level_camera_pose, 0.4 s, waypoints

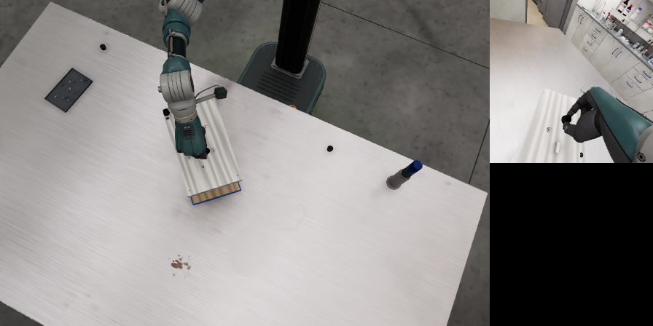R -108 1082 387, 14 99 6, 7 5 -100, 4, tips 15 33 124, 16 61 126, 6 45 63, -10 43 56, -22 42 51. Base. Camera 1310, 1 95 31, 100 -1 0
R473771347514599506507505400004t500500500i500500500m500500500r500500500l500500500 B500500500

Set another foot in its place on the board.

R490777336504600502506502400000t501509497i502491498
